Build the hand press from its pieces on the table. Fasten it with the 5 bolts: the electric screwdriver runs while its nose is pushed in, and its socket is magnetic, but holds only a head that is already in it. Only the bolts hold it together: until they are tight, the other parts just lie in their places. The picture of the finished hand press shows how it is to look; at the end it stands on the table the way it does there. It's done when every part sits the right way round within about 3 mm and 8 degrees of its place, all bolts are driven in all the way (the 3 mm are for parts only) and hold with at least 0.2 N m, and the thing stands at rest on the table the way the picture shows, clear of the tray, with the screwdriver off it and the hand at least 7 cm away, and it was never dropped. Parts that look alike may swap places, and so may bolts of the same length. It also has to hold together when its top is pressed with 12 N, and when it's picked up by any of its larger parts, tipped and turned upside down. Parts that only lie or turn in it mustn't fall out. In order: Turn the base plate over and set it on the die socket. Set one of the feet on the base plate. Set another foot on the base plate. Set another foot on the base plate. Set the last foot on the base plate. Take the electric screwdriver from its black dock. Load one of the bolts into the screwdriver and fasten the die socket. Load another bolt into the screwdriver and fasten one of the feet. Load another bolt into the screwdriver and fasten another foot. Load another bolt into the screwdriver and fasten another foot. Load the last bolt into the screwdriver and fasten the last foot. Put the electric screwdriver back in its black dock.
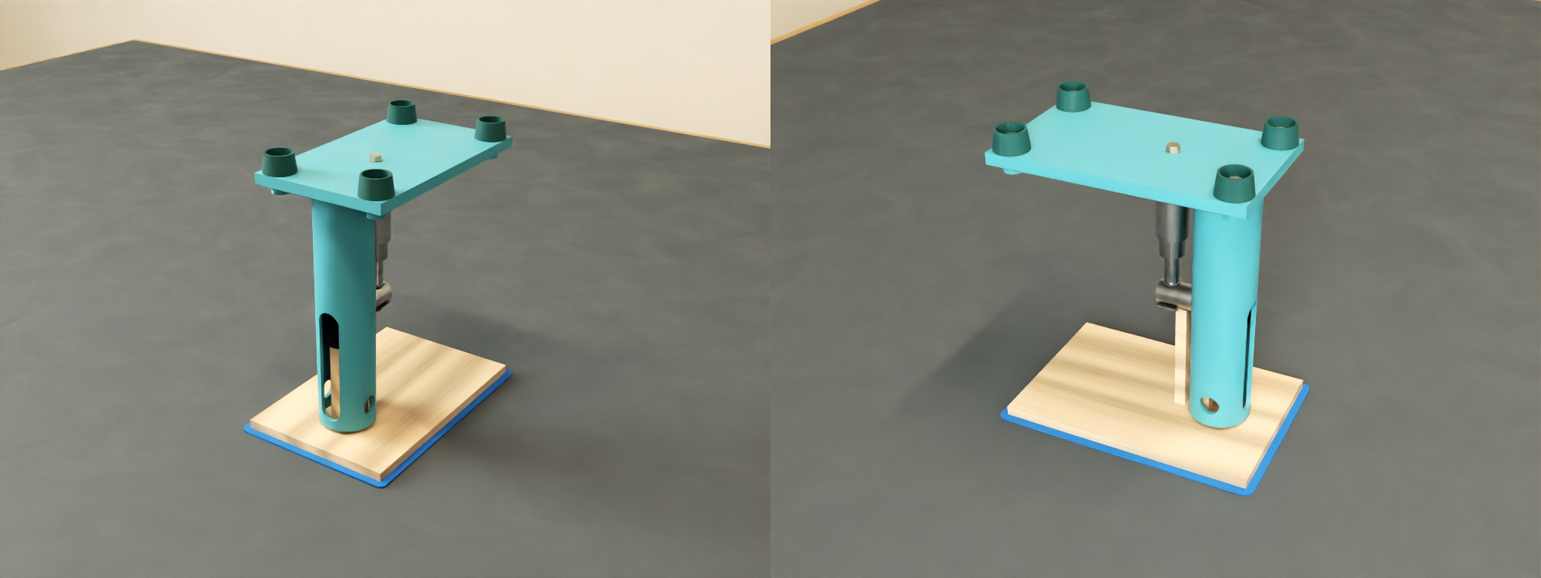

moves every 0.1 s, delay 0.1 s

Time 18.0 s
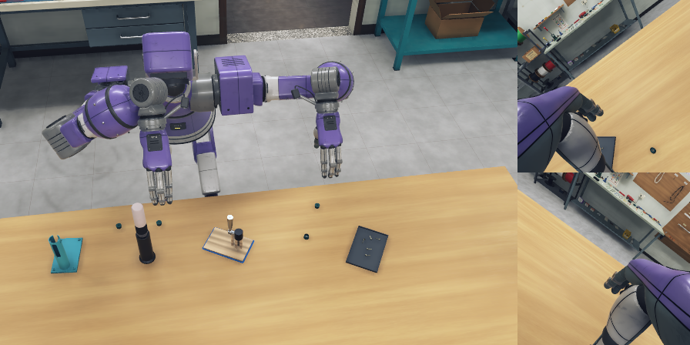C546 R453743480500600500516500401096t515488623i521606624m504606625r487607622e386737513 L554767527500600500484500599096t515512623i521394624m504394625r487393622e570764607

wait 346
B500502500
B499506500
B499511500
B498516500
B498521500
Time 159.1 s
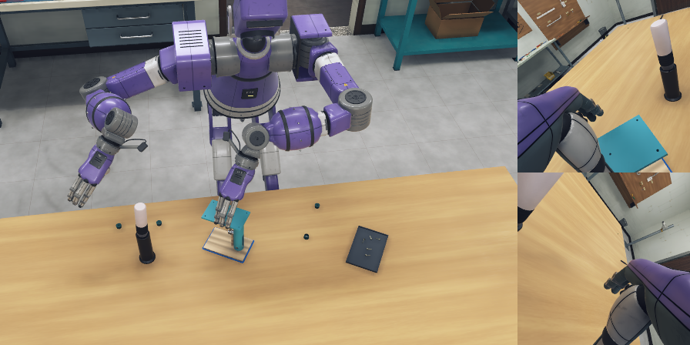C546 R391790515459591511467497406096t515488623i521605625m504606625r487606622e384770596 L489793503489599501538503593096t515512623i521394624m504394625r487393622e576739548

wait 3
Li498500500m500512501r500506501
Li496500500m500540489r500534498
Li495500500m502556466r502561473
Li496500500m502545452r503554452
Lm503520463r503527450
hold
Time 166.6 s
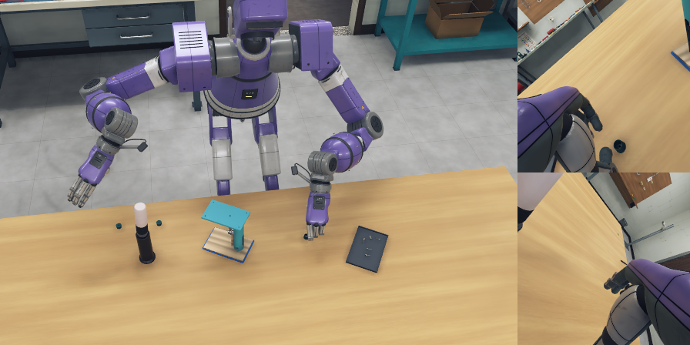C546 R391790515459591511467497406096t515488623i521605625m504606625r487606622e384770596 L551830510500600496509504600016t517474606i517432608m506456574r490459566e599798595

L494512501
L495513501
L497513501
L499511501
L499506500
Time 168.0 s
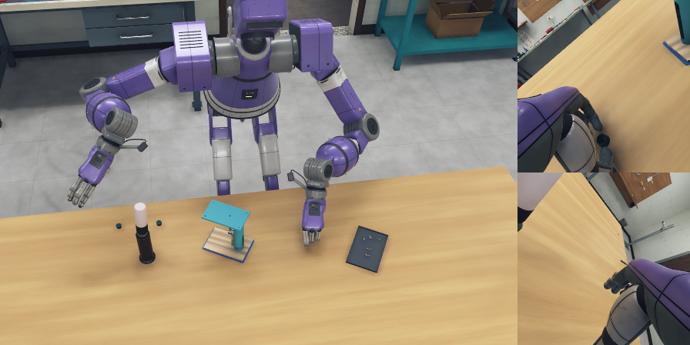C546 R391790515459591511467497406096t515488623i521605625m504606625r487606622e384770596 L549837511500600496509504600016t517474606i517432608m506456574r490459566e597800596

Lt500495500i500505500
hold
Li500503500
Lt500501500i500501500
Lt500501499i500503499m500500499r500500499
L500501500t500497498i501505498m500500497r500500497
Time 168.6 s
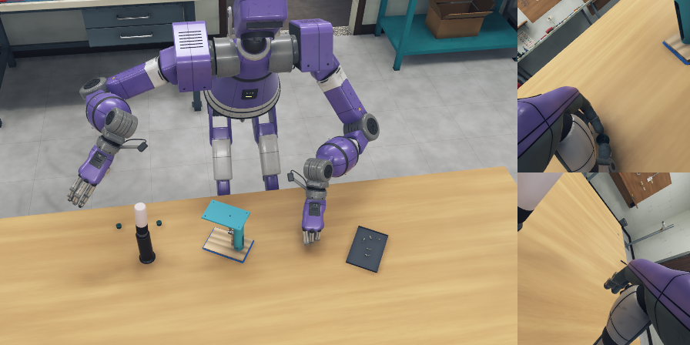C546 R391790515459591511467497406096t515488623i521605625m504606625r487606622e384770596 L549838511500600496509504600009t517470606i518437608m506456574r490459566e597800596

Li501505498m500500497
L500501500m500500497r500500497
L500501500t500498500i500503500m500500497r500500497
Lm500500497
L500502500t501497500i501504499m500500497r500500497
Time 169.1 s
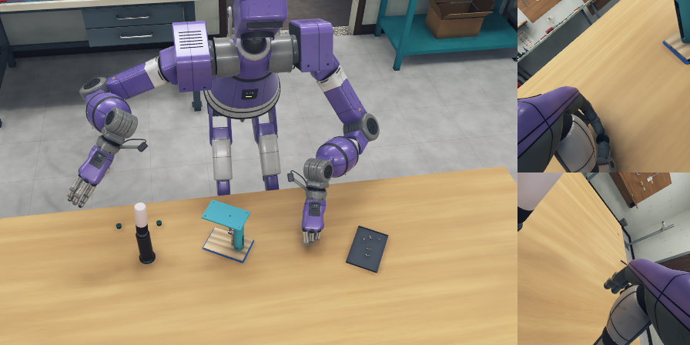C546 R391790515459591511467497406096t515488623i521605625m504606625r487606622e384770596 L549838511500600496509504600005t517468605i518440607m506456570r490459562e597800597

Lm500500497
L500502500m500500497r500499497
Lt500498499m500500497
Li500504498m500500497r500499498
Lm500499498r500499498
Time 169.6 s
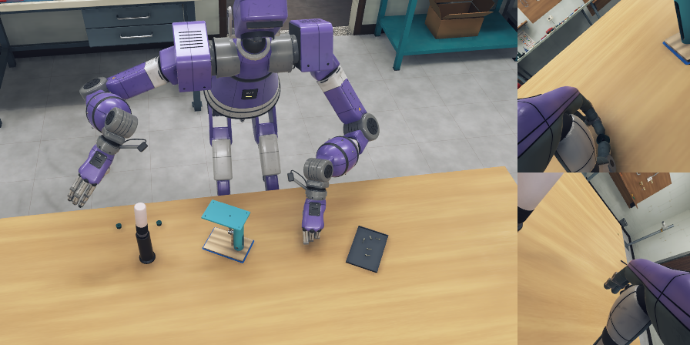C546 R391790515459591511467497406096t515488623i521605625m504606625r487606622e384770596 L549838511500600496509504600004t518467606i519440607m506456565r490458558e597800597

hold
Lr500499499
Le479518510
hold
hold
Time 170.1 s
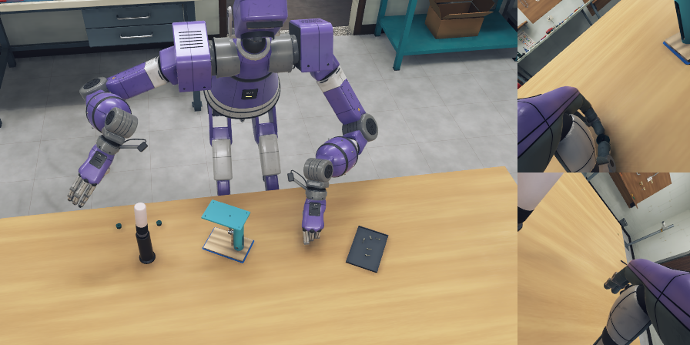C546 R391790515459591511467497406096t515488623i521605625m504606625r487606622e384770596 L549838510500600496509504599005t518467606i518440607m506455563r490457555e593803598

hold
hold
L500501500
L500497500
L499491500
L496481498
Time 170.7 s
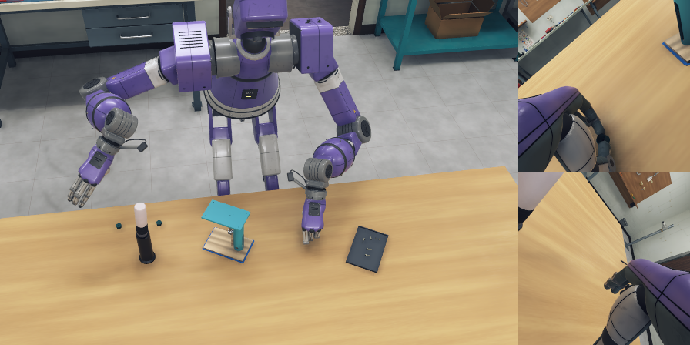C546 R391790515459591511467497406096t515488623i521605625m504606625r487606622e384770596 L549837511500600496509504600005t518467606i518440607m506455563r490457555e591805599

L490473496
L482469492
L474471490
L468472488
L466475488
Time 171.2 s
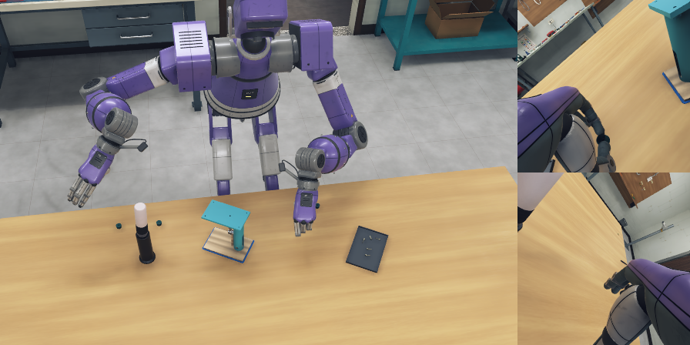C546 R391790515459591511467497406096t515488623i521605625m504606625r487606622e384770596 L540822507500600496509504600005t518467606i518440607m506455563r490457555e587803590

L465475488501501500500t500497498i501506498
L464473487
L463473486e476483467
L464474486e486473464
L465474486e491466464
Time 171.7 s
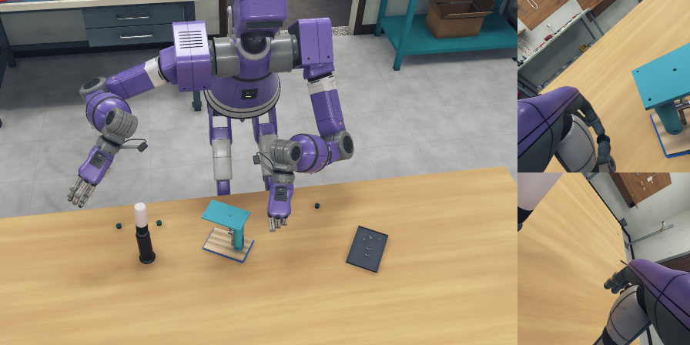C546 R391790515459591511467497406096t515488623i521605625m504606625r487606622e384770596 L520809500500600497510503599004t518467606i518440608m506455563r490457555e573798572

L464473487e490461464
L465474487e486463469
L468477488
L473487491
L479497493
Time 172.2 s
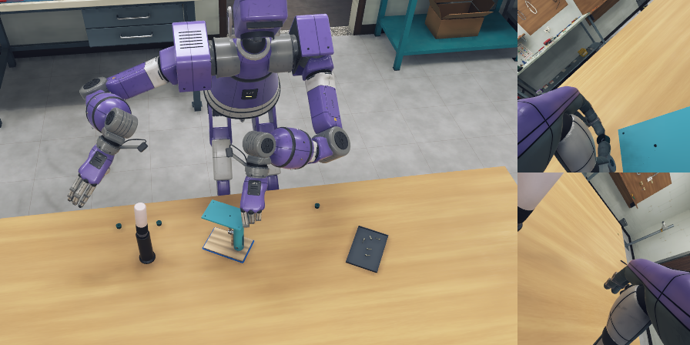C546 R391790515459591511467497406096t515488623i521605625m504606625r487606622e384770596 L502795493500600497510503599004t518467606i518440608m506455563r490457555e565780555

L488505495
L495509498
L499507500
hold
hold
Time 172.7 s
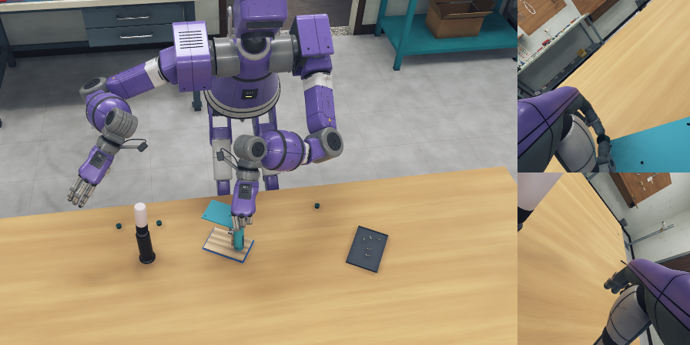C546 R391790515459591511467497406096t515488623i521605625m504606625r487606622e384770596 L497798491500600497510503599004t518467606i518441608m506455563r490457555e559780554

L500500500
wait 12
Lt499497498
hold
hold
hold
L500502500
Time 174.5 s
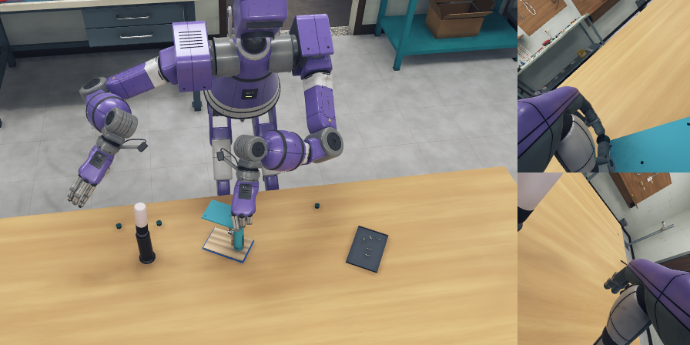C546 R391790515459591511467497406096t515488623i521605625m504606625r487606622e384770596 L497798491500600497510503599004t517467606i518440608m506455563r490457555e559780554

L500503500
L501506500
L501507500
L500508500t500497499
L500506500
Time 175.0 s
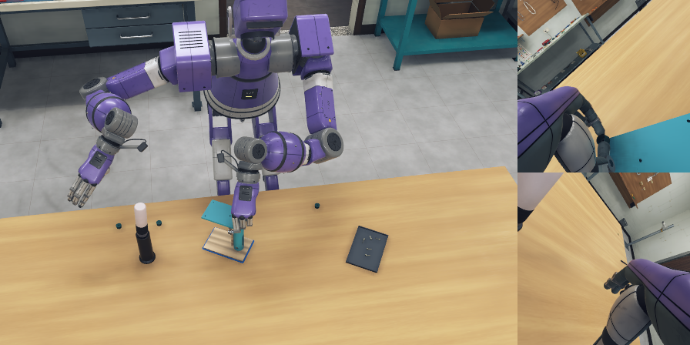C546 R391790515459591511467497406096t515488623i521605625m504606625r487606622e384770596 L498800491500600497510503599004t517467606i518440608m506455563r490457555e559781555

L500504500i501506497
L499502500
hold
Lt500497499i501504498
Lt500499500i500501500
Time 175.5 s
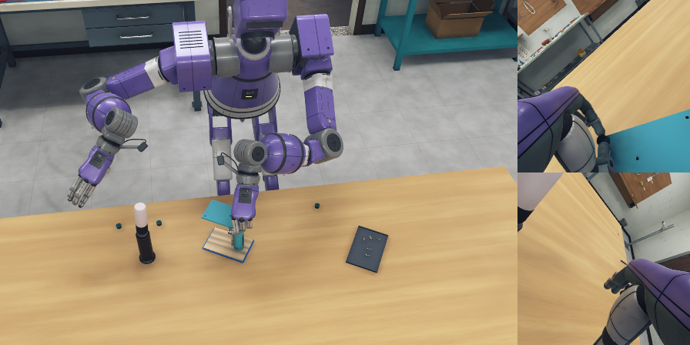C546 R391790515459591511467497406096t515488623i521605625m504606625r487606622e384770596 L497802491500600497510503599005t517467607i518441608m506455563r490457555e559782556

Lt500501500i500499500
Lt500502500i500498500
Lt500503500i500498500
Lt500503500i499497500
Lt500506500i499493500m500501504r500501503
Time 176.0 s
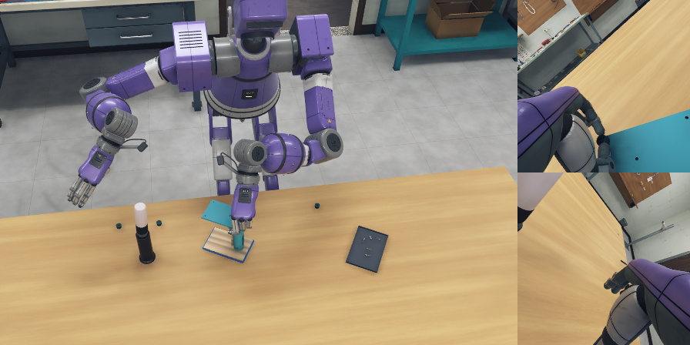C546 R391790515459591511467497406096t515488623i521605625m504606625r487606622e384770596 L497802491500600497510503599007t517469607i518439608m506455563r490457555e559782556

Lt500504500m500500506r500503506
Lm500500506r500503507
Lm500500506r500501506
Lm500501505r500500504
Lr500500503
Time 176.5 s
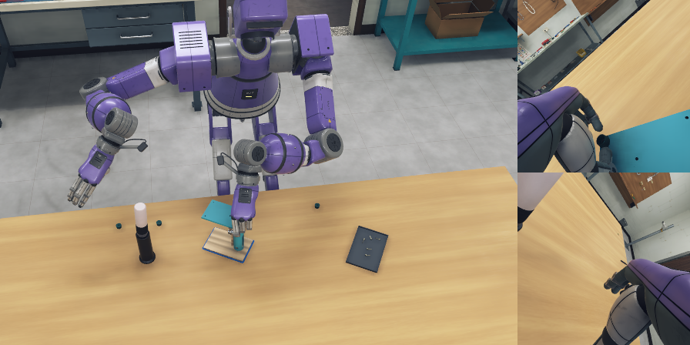C546 R391790515459591511467497406096t515488623i521605625m504606625r487606622e384770596 L497802491500600497510503599016t517474607i517432608m506456570r490460563e559782556

Lm500500502
hold
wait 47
L500498500
L500493500500500499500
L501487502499499497500
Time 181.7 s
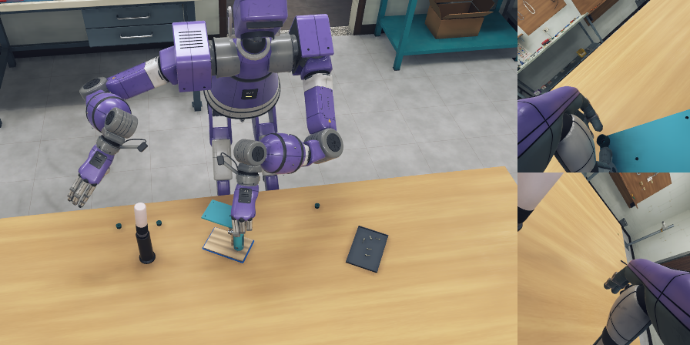C546 R391790515459591511467497406096t515488623i521605625m504606625r487606622e384770596 L497802491500600497510503599015t517474607i517432608m506456574r490460566e559782556

L504484506497498493500e501489494
L510487511494498488500
L518495516493497484500
L523504521493495481500
L527511524492495480500
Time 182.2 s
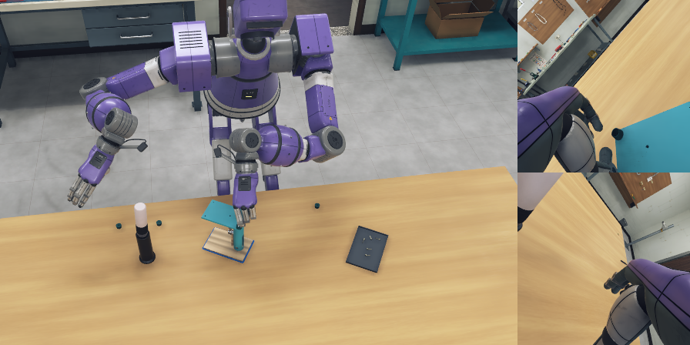C546 R391790515459591511467497406096t515488623i521605625m504606625r487606622e384770596 L502796496517598489508510599015t517474607i517432608m506456574r490460566e561778554

L526513523493495481500
L522512519496496485500e511499501
L516509516497497489500e512485495
L513507514498497491500e515452482
L520509516498496489500e512431477
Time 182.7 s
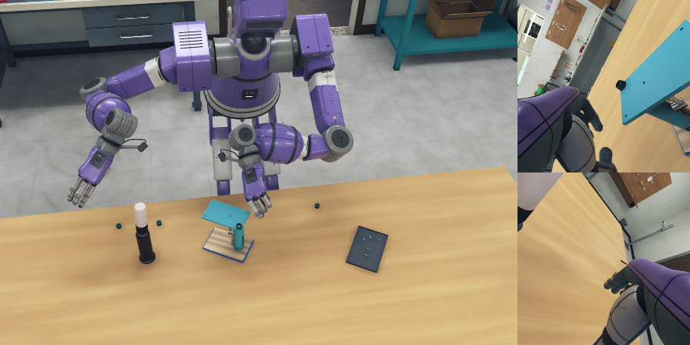C546 R391790515460591511467497406096t515488623i521605625m504606625r487606622e384770596 L515801506545587481504519598015t517474607i517432608m506456574r490460566e567777554

L530512520498494486500e502428481
L533514523498493487500e492439487
L532514524499493488500e486451492
L531514525501493490500e487468496
L531513524502494492500e491479498
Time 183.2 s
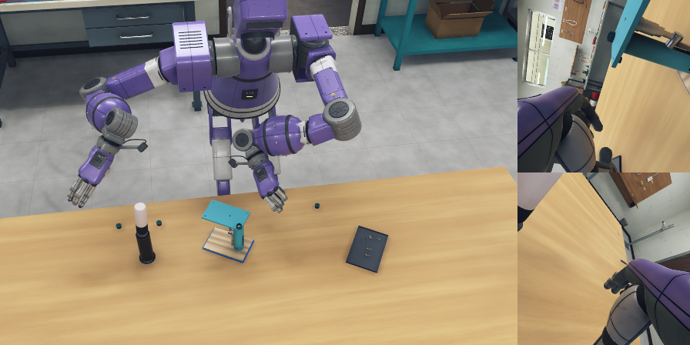C546 R391790515459591511467497406096t515488623i521605625m504606625r487606622e384770596 L530807517565574481500524597016t517474607i517432608m506456574r490460566e567745546

L533515525504494493500e497489499
L533514525505494494500e504495501
L533514525506495496500e511500502
L531515525507495498500
L531516524508495498500
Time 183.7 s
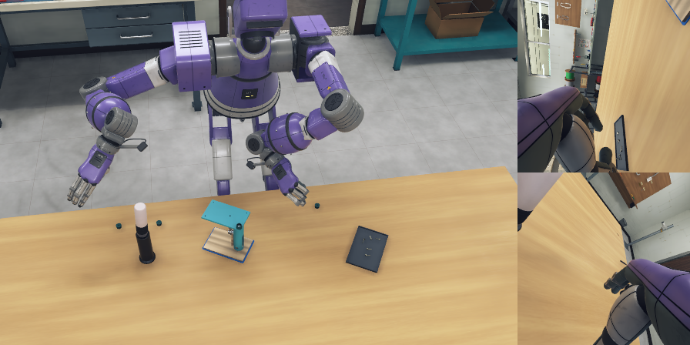C546 R391790515459591511467497406096t515488623i521605625m504606625r487606622e384770596 L548814531575566492493519598016t517474607i517432608m506456574r490460566e568739546

L530515522508496499500e521505507
L524518517508497499500
L518522513508497499500
L510522507506498500500
L503515502
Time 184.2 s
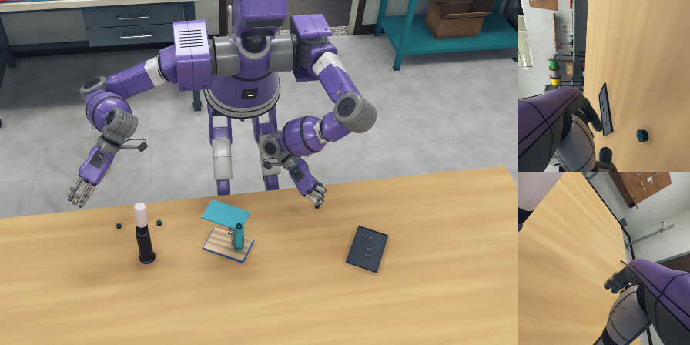C546 R391790515460591511467497406096t515488623i521605625m504606625r487606622e384770596 L563823542576564507487505599016t517474607i517432608m506456574r490460566e577744548

L501509500501500500500
hold
hold
hold
hold
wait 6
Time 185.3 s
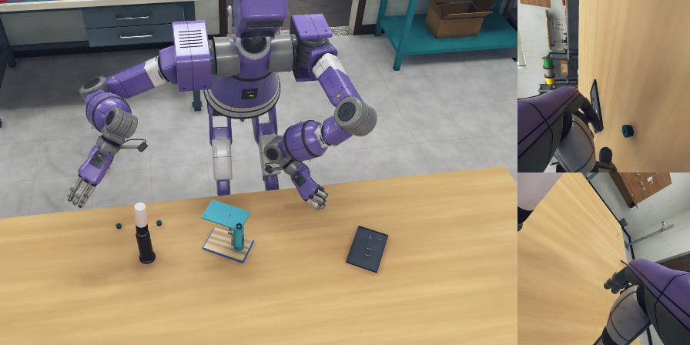C546 R391790515459591511467497406096t515488623i521605625m504606625r487606622e384770596 L564828542576564509486502599016t517474607i517432608m506456574r490460566e578746549

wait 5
L498503500
L497506500
L496510500
L495513499
L495514499
L497513499
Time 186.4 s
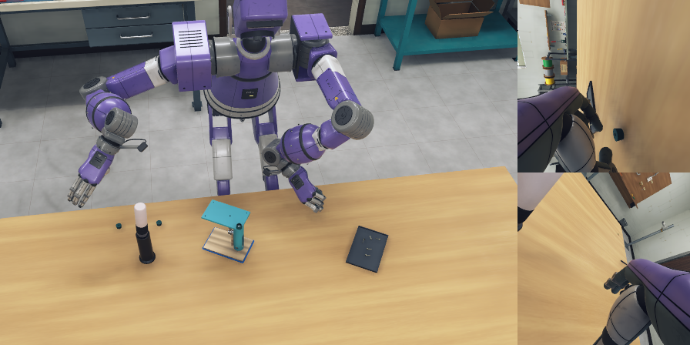C546 R391790515459591511467497406096t515488623i521605625m504606625r487606622e384770596 L562832542576564509486502599016t517474607i517432608m506456574r490460566e576750548

L499509499e502511502
L500506500
hold
Le503503501
hold
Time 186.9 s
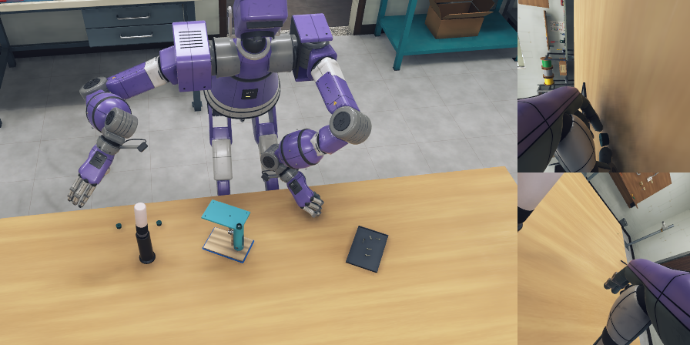C546 R391790515459591511467497406096t515488623i521605625m504606625r487606622e384770596 L561836542576564509486502599016t517474607i517432608m506456574r490460566e575755549

hold
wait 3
L500501500t500498500i500502500
Lt501495500i501505500
hold
hold
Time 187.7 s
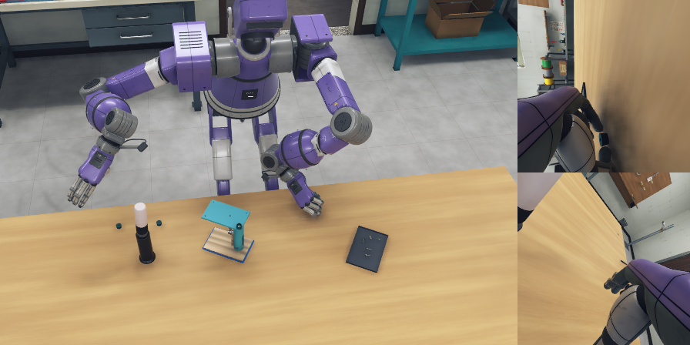C546 R391790515459591511467497406096t515488623i521605625m504606625r487606622e384770596 L561836542576564509486502599013t517472606i517434608m506456574r490460566e576755549

Lt501500499i500502499
Lt501497499i501504498m500500497r500500497
Lt501497499i501505498
L500501500500499500500t500497499m500500497r500500497
Lt501497499i500503499m500500497r500500497
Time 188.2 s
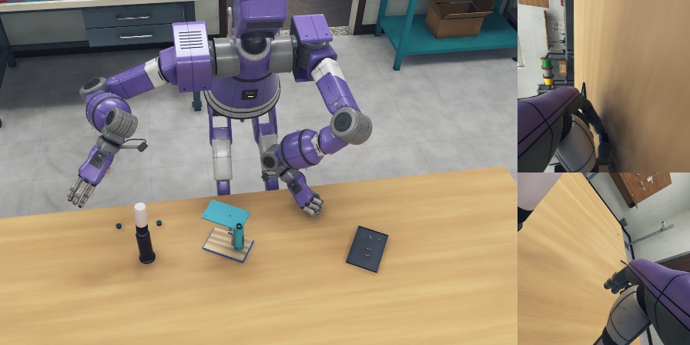C546 R391790515459591511467497406096t515488623i521605625m504606625r487606622e384770596 L561836542576564509486502599005t517468606i519440607m506456571r490460563e576755549

Lt501498500i500502500m500500497
Lm500500497r500500497
Lt501497499i500503499m500500497r500499498
Li500504499m500500497r500499498
Lt501496499i501505499m500500497r500499498
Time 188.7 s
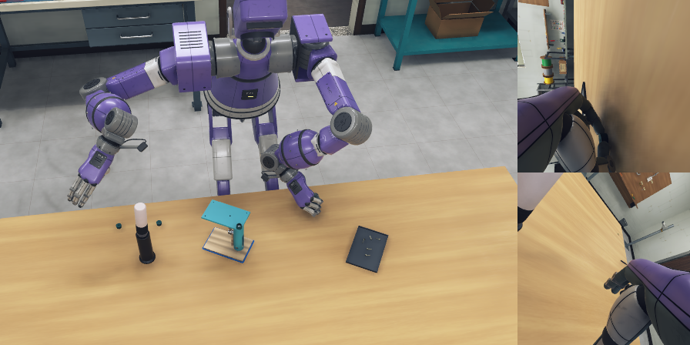C546 R391790515459591511467497406096t515488623i521605625m504606625r487606622e384770596 L561836542576564510486502599004t517467606i518440607m506456567r490459559e576756549

Li501505498r500499498
Lm500499498r500499498
hold
Lr500499499
hold
Le520522513
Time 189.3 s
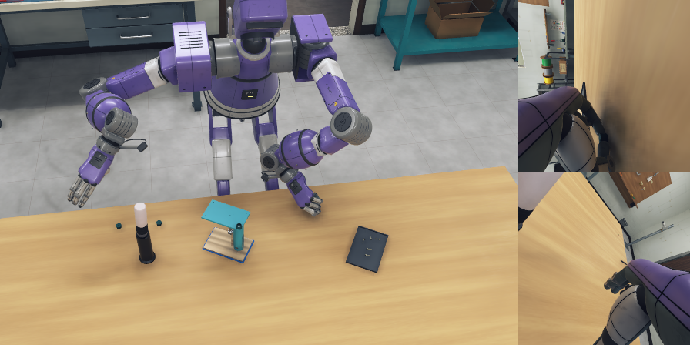C546 R391790515459591511467497406096t515488623i521605625m504606625r487606622e384770596 L561836542576564510485502599004t517467606i518440608m506455563r490457556e576756549

hold
hold
Lm500500499
hold
hold
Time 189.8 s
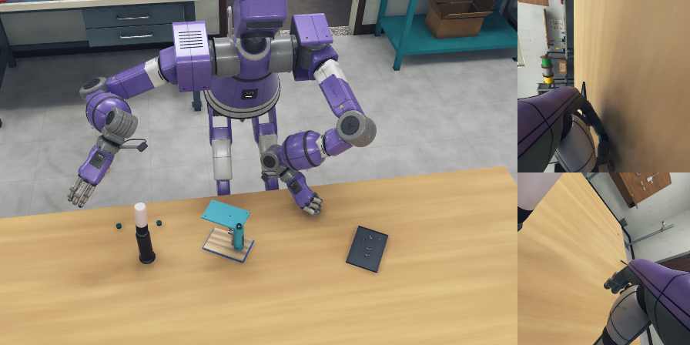C546 R391790515460591511467497406096t515488623i521605625m504606625r487606622e384770596 L561836542576564510485502599004t517467606i518440607m506455562r490457556e581761552

hold
L500499500
L500498500500501502500
L500496500499501506500
L500495500498500511500
L501496500497500517500
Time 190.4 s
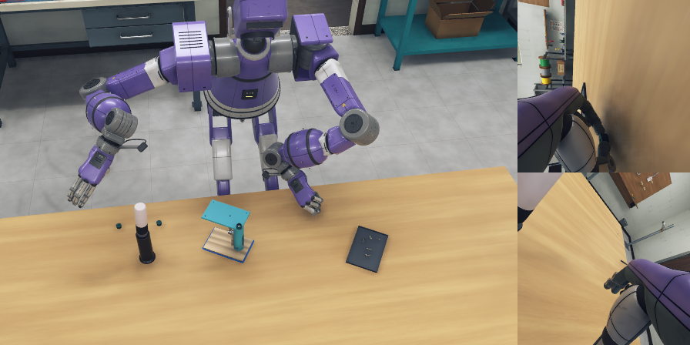C546 R391790515460591511467497406096t515488623i521605625m504606625r487606622e384770596 L561835542572569508486502599004t518467606i518441607m506455562r490457556e583760553

L501497500496500522500
L501498500495500525500e539485523
L501499500495500526500e544490532
L501499500496500526500e548500543
L502500501496500526500e547507552
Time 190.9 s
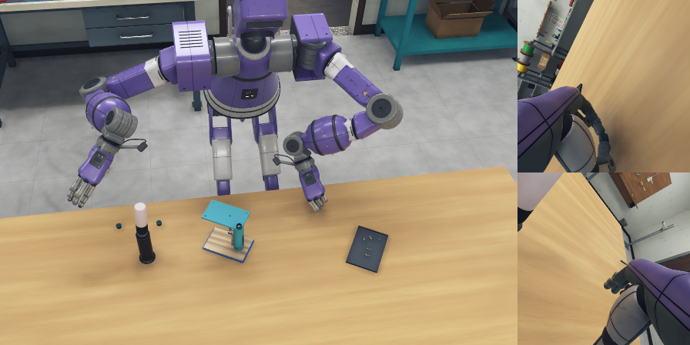C546 R391790515460591511467497406096t515488623i521605625m504606625r487606622e384770596 L560835542537593502485503599004t518467606i518441607m506455562r490457556e602753564

L502500500495500526500
L502501500495500526500
L501502500495500527500
L501503501495500526500
L501503501496500526500
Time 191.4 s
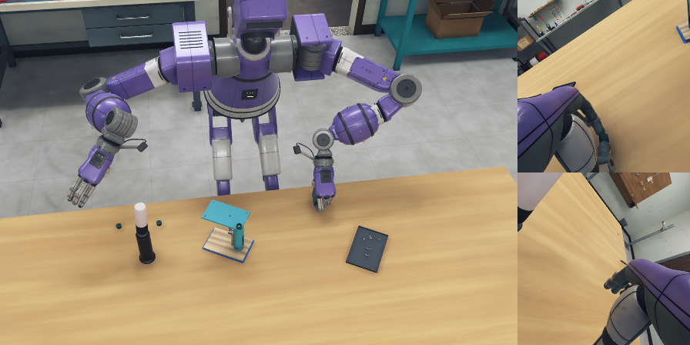C546 R391790515460591511467497406096t515488623i521605625m504606625r487606622e384770596 L559835541489599494483504598004t518467606i518441607m506455562r490457556e622754590

L501504500496500526500
L501505500496500521500
L502505500497500516500
L501505500499500510500
L501504500500500505500t500497499
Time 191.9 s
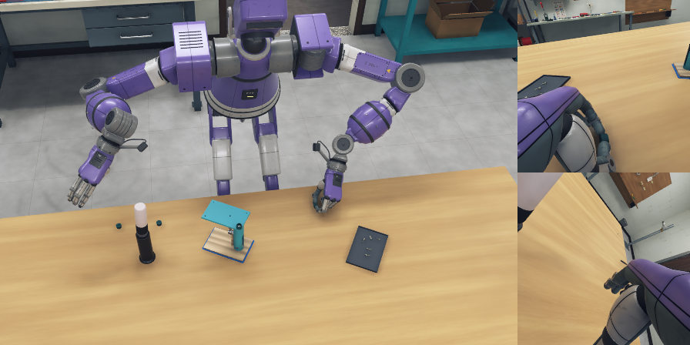C546 R391790515460591511467497406096t515488623i521605625m504606625r487606622e384770596 L558837541454588488482503598004t518467606i518441607m506455562r490457556e627756607

Lt500499500i500501500
Lt500501500i500499500
Lt500501500
Lt500502500i500498500
Lt500503500i500498500
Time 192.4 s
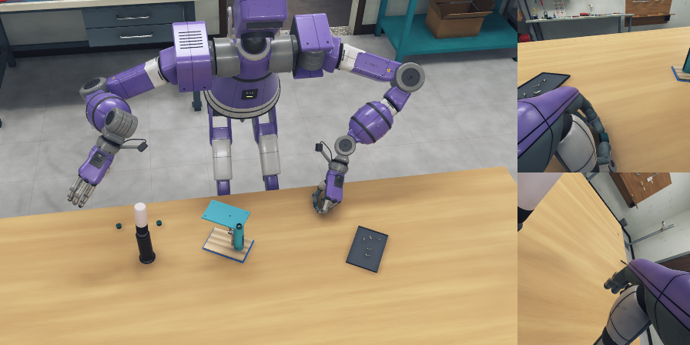C546 R391790515459591511467497406096t515488623i521605625m504606625r487606622e384770596 L558837541451586488482503598006t518468606i518439607m506455562r490457556e627756608

Lt499506501i499494500m500500501r500500501
Lt499506500i499493500m500501506r500501505
Lt499504500i499495500r500503506
Lm500500506r500502507
Lm500500506r500501505
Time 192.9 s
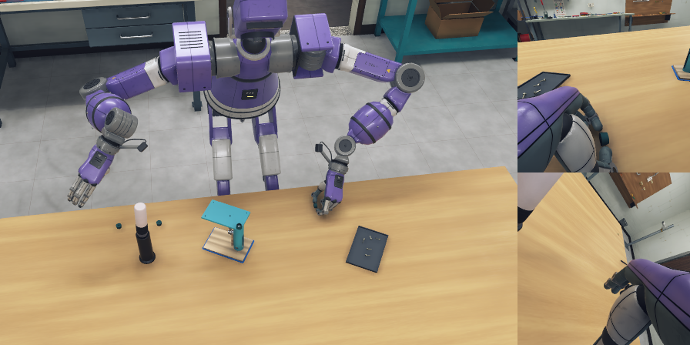C546 R391790515459591511467497406096t515488623i521605625m504606625r487606622e384770596 L558838541451587489482503598016t517474606i517432607m506456568r490459561e627756608

Lm500500505
Lt499501501r500500502
Lm500500502
hold
hold
hold
Lt500501501
hold
hold
Lt499502501
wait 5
L499499500500500499500
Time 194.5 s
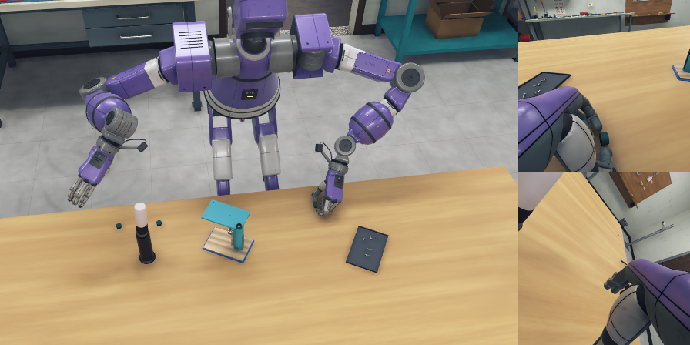C546 R391790515459591511467497406096t515488623i521605625m504606625r487606622e384770596 L558837541451587489482503598016t517474606i517432607m506456574r490460566e627756608

L499496500500500497500e500495496
L499493500501500493500
L498491499503501487500t500499500
L498492499505502482500t501499499
L498494499506503479500
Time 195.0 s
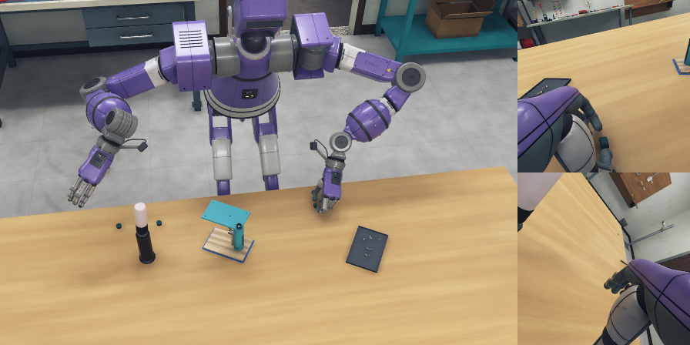C546 R391790515459591511467497406096t515488623i521605625m504606625r487606622e384770596 L558835541464593492483502599017t517475607i517432607m506456574r490460566e627754605

L499495500506503476500
L499496500506503475500
L500496500505502475500
L500496500504502476500
L500496499504502476500
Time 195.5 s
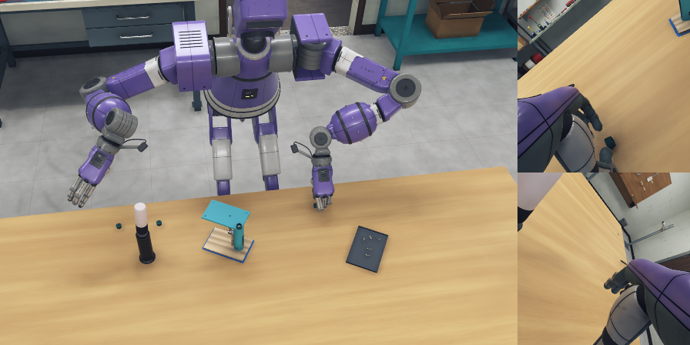C546 R391790515459591511467497406096t515488623i521605625m504606625r487606622e384770596 L559833542507600502488499599016t517475606i517432607m506456574r490460566e620752586

L500497499504501475500
L500497499503501475500
L500497500502501475500e464506463
L501497500502500475500
L501498500501499475500
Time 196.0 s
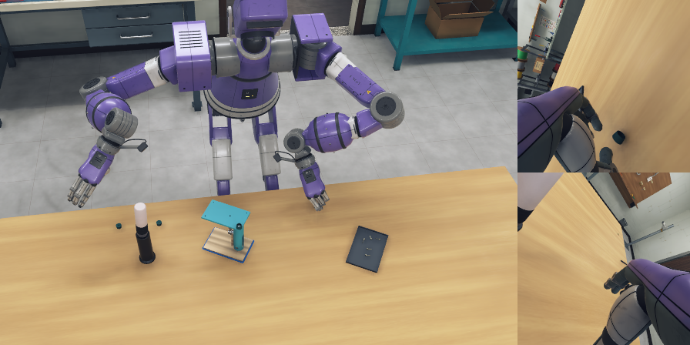C546 R391790515459591511467497406096t515488623i521605625m504606625r487606622e384770596 L561830542550586507489498599016t517475606i517432607m506456574r490460566e605754566

L501499501501499476500e459506472
L501499501501499477500e448488466
L501498500500498481500e448480470
L501498499500498488500e462485482
L500499500500499493500e477491490
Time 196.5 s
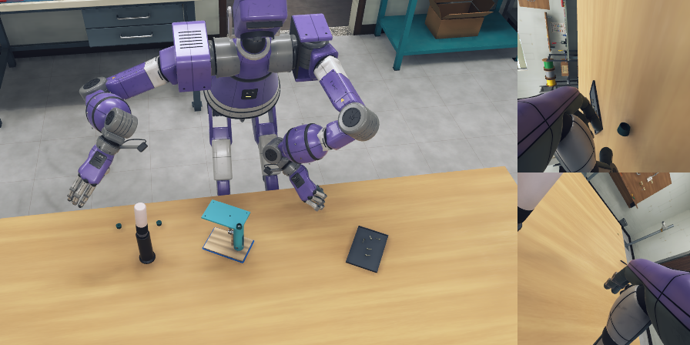C546 R391790515459591511467497406096t515488623i521605625m504606625r487606622e384770596 L563828542579561509487502599016t517475606i517432607m506456574r490460566e581753551

hold
hold
hold
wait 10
L499502500
L497504500
